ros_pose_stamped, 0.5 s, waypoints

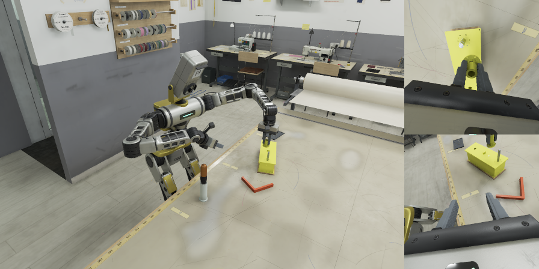R 354 -2 248, 0 82 -57, 100 0 0, 59. L 471 310 185, 1 0 -100, -97 -24 -1, 20. Base. Camera 1200 -920 982, -64 61 -48, 69 73 1
right_pose: {position: {x: 0.3544, y: -0.0024, z: 0.2477}, orientation: {x: -0.625, y: -0.627, z: -0.328, w: 0.329}}
right_gripper: {position: 0.0588}
left_pose: {position: {x: 0.4712, y: 0.3099, z: 0.1853}, orientation: {x: -0.789, y: 0.614, z: -0.002, w: 0.002}}
left_gripper: {position: 0.0201}
base: {forward: 0.0000, left: 0.0000, turn_left: 0.000}

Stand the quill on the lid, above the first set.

right_pose: {position: {x: 0.3543, y: -0.0024, z: 0.2477}, orientation: {x: -0.625, y: -0.627, z: -0.328, w: 0.329}}
left_pose: {position: {x: 0.5001, y: 0.2977, z: 0.1717}, orientation: {x: -0.785, y: 0.612, z: -0.089, w: -0.033}}
left_gripper: {position: 0.0000}
base: {forward: 0.0000, left: 0.0001, turn_left: 0.001}
